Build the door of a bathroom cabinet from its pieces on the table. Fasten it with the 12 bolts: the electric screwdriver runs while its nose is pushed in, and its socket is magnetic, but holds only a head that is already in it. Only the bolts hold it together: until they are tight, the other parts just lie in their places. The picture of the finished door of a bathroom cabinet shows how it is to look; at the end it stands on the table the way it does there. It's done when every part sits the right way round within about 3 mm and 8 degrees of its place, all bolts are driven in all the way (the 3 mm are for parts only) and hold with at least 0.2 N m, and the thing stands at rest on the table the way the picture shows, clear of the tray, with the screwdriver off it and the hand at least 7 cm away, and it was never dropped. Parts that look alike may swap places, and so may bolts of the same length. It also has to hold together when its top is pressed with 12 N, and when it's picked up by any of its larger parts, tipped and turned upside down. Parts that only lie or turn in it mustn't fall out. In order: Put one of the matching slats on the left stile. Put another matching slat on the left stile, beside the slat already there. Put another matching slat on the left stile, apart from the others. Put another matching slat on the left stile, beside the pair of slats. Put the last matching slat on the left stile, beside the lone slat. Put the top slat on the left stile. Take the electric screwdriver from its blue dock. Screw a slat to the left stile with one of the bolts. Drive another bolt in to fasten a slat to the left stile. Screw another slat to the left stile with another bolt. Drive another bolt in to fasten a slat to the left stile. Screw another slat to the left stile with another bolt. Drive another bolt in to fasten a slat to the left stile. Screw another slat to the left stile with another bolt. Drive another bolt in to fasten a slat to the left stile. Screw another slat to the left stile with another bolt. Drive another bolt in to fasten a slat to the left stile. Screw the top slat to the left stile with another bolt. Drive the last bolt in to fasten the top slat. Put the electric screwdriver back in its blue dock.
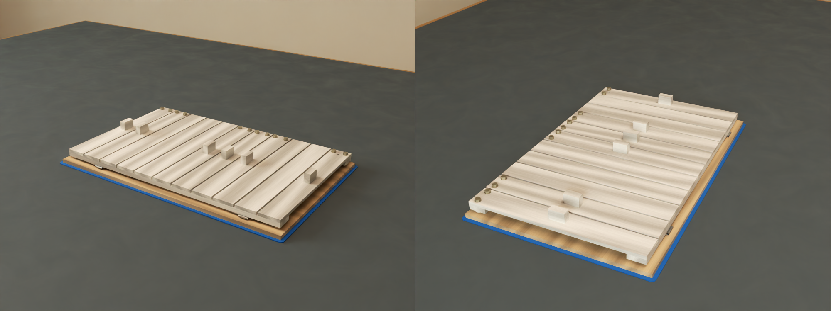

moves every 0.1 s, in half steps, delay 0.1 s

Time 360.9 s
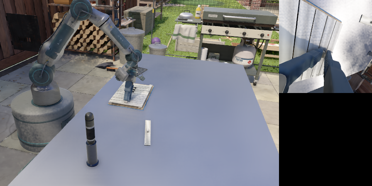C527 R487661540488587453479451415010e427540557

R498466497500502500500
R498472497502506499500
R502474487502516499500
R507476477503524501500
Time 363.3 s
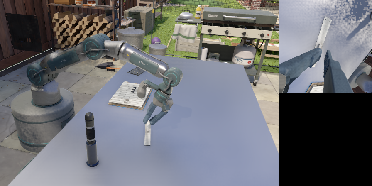C527 R513656476460592500408460500013e453576511

R498510499499504498500
hold
hold
hold
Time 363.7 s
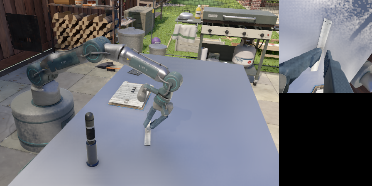C527 R513659475461592502408461504013e454578510

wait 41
R497502503
R496510501
R496516499
R496520499
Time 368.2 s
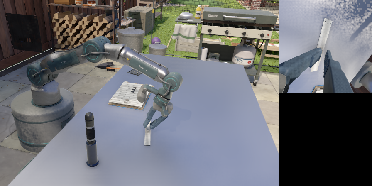C527 R513660475461592502408461504013e454578510

R496518499
R496516501
R498512501
R498510501
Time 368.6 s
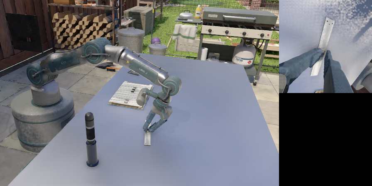C527 R513664474461592502408461504013e454579509

R498508501
R498506501
hold
hold
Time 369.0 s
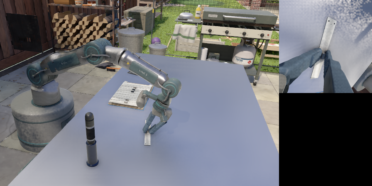C527 R513666474461592502408461504013e455580509

R499500502500500500493
hold
hold
R496498501
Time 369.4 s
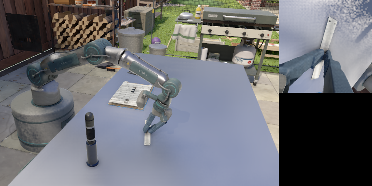C527 R513666474461592502408461504007e455580509

hold
R496498501500500500497
hold
hold
